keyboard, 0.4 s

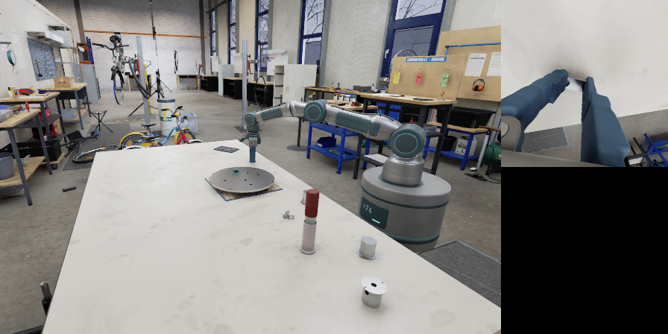R 17 512 1605, -1 99 14, -3 -14 99, 29. Base. Camera 530, 0 33 94, 100 -1 0

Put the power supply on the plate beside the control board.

> a2 r49 s11 q9 l2 x6
